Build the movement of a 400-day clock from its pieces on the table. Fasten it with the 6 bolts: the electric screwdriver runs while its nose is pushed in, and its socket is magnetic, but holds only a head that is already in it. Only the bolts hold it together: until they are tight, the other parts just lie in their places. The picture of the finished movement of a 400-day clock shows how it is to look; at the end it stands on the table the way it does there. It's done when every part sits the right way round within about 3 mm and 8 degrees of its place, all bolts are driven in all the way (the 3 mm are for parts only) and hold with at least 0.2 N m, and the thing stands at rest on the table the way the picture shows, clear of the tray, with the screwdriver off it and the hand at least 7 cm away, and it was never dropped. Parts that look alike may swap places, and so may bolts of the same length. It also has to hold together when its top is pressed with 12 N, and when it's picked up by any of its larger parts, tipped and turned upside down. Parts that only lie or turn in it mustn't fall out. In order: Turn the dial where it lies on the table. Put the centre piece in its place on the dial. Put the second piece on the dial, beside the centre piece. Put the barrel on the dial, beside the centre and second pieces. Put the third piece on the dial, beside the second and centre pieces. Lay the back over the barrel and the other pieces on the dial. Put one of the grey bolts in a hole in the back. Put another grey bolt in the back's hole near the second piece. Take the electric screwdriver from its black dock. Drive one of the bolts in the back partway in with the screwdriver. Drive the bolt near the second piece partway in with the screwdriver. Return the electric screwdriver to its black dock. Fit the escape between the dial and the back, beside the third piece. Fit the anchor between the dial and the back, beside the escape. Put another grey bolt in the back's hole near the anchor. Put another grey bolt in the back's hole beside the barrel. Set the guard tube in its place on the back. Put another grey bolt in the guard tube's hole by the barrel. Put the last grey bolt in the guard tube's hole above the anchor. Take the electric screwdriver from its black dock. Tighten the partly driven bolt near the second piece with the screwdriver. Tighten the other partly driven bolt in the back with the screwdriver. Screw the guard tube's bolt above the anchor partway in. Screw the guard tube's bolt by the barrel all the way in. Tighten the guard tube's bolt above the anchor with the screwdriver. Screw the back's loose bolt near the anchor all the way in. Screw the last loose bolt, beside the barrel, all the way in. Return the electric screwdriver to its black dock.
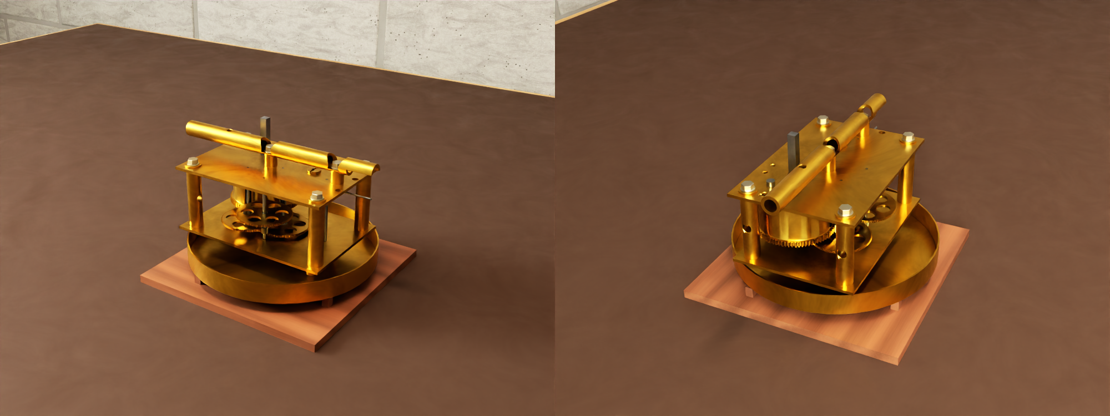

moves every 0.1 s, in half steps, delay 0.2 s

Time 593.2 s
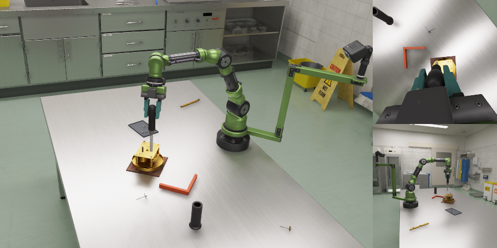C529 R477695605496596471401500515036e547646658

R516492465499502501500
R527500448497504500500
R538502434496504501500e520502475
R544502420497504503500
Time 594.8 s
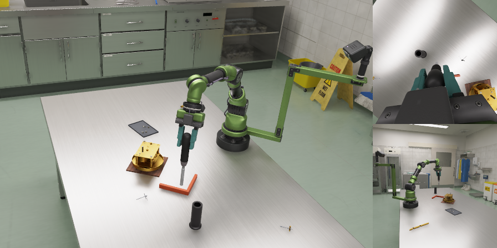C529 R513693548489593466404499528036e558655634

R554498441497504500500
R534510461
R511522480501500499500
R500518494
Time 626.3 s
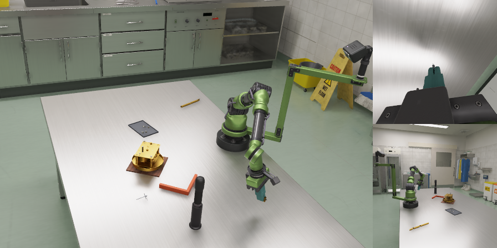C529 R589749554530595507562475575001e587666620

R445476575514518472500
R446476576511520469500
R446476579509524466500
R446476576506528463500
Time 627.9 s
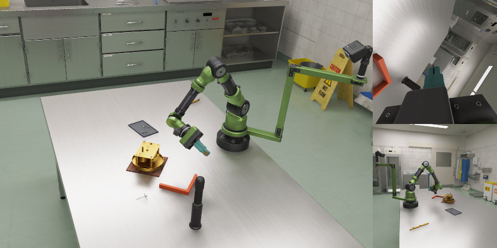C529 R536735604564530429563427526001e543652648

R419510544482556504500
R416514549484556507500
R415518553487556510500
R416522561491556511500
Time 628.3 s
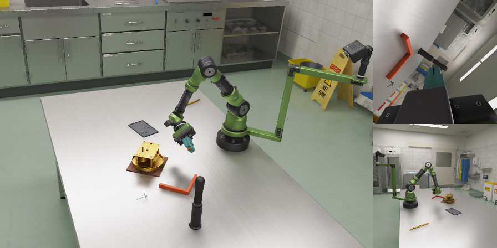C529 R519737613528518406571430508001e533655655

R418524568494556514500
R421526573497556514500
R425528578500554514500
R430532578501550513500e463538520
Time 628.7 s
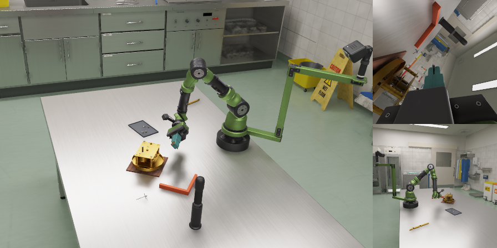C529 R501742627484512402575437480001e524660662

R432536576504546513500e462548501
R435534551504538510500
R441528517503528508500
R456518487501516504500
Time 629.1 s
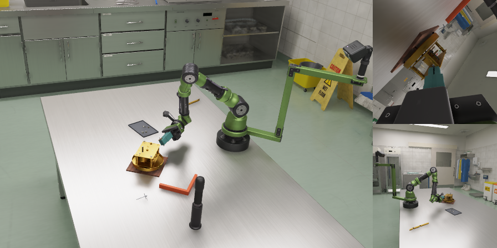C529 R485750644449511414569445452001e515669667

R475510472e501508473
R487504476
hold
hold
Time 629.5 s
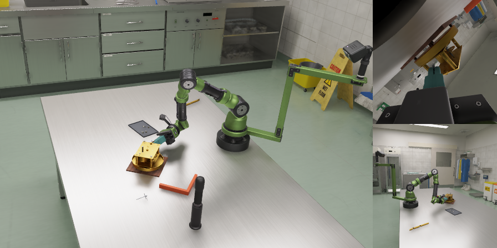C529 R477753641441510420565447446001e513674662

hold
hold
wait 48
R500502497
R499502493
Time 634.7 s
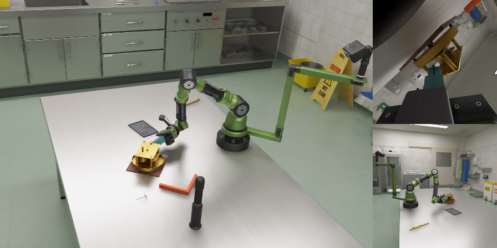C529 R477753641441510420565447445001e513674661

R497502489
R494500489
R493500487499502499500
R493500487
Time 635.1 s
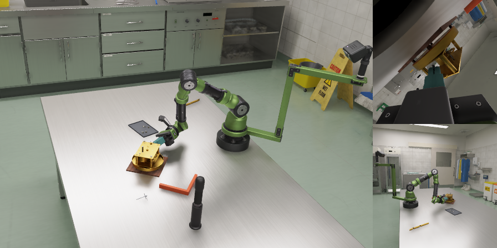C529 R476753639441510420565447446001e514674660

R494502489499500496500
R493504490497500494500
R492502489
R492502486497500497500
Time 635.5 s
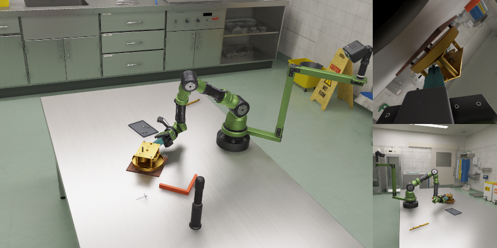C529 R475754636441510420564445446001e515674657

R492500486
R492500486500498500500
R490500487500500503500
R490502490501502504500
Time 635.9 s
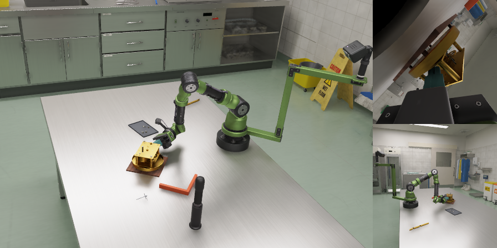C529 R473754633441510420563443447001e515675655

R490502490503504506500
R490500493503508506500
R492502497503510506500
R493502499503512506500
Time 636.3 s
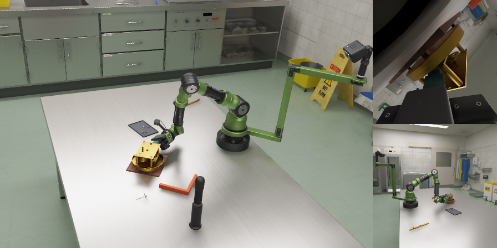C529 R471754631439509421564446445001e515675653

R496502499503510503500
hold
hold
hold
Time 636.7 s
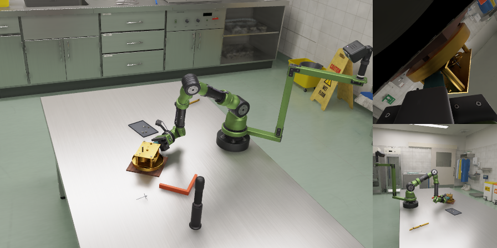C529 R469754631433508426561449440001e516675651

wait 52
R500498500
hold
hold
hold
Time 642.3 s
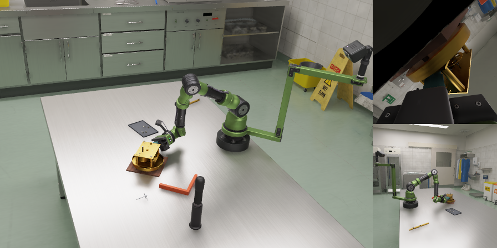C529 R469754631433508426561449439001e517675651

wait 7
R500498500
hold
hold
hold
hold
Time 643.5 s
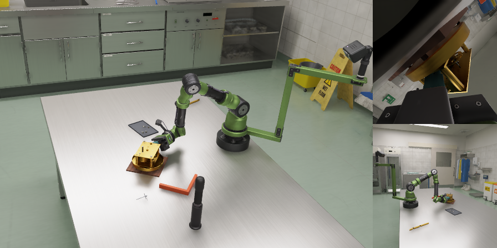C529 R469754631433508426561449439001e517675651

Re497498508
hold
hold
R500500500
R499500501
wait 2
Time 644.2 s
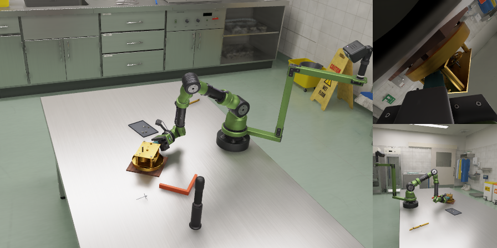C529 R469753631433508426561449439001e517674652

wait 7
R501500499
hold
hold
hold
hold
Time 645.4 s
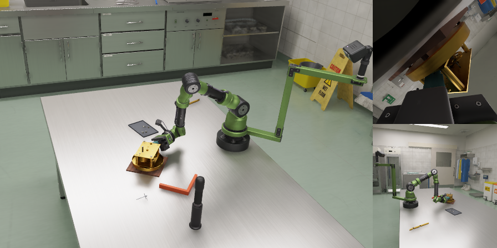C529 R469754631433508426561449439001e517674652

Re497498511
hold
hold
R500502500
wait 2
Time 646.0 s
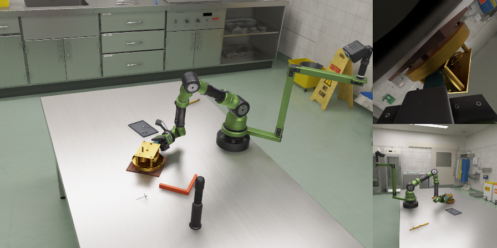C529 R469754631433508426561449439001e516674653

hold
R500502500
hold
hold
hold
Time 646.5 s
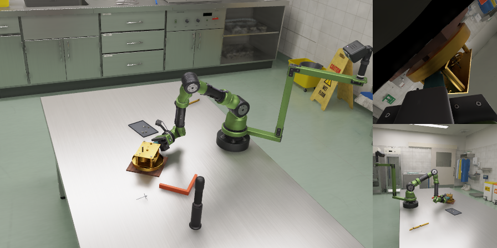C529 R469754631433508426561449439001e516674653

Re497498508
hold
hold
R500500500501498501500
R500498500503496506500
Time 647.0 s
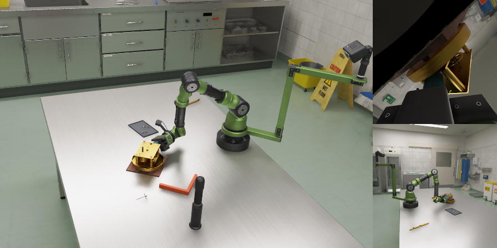C529 R469754631433508426561449439001e516674654

R500498500504494507500
R501500499504494507500
R501502499506494509500
R501500499504492510500
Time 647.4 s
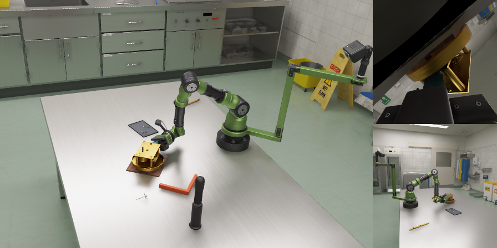C529 R469754631435507424565453440001e515675655

R501500499504492510500
R501500499506494509500
R501500499504496507500
R501500499504496507500
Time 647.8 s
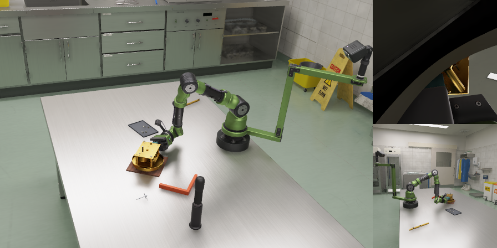C529 R470754630439506421571460443001e514676656

R500500500503496503500
R500500500
hold
hold
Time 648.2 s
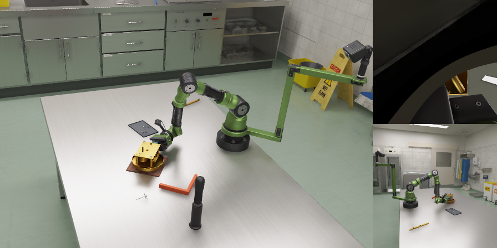C529 R470754630442506419574463444001e514676656

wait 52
R500500500501500501500
R501500499503498506500
R501500499504498507500
R500500500504498507500
R500500500504498507500
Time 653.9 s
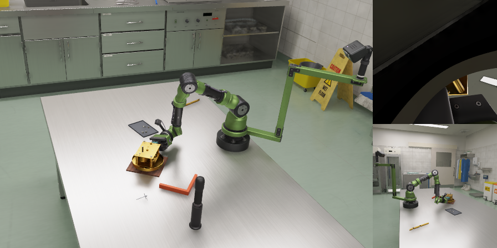C529 R470754630442505419575466444001e514676656

R500500500504498507500
R501498499507498507500
R501498499507498507500
R500498500504498507500
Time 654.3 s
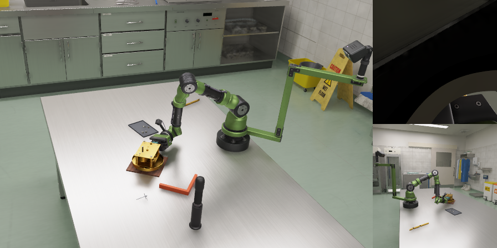C529 R470754630443505418578472444001e513677656

R500498500504498507500
R501498499504498507500
R501500499503500508500
R501500499504500510500
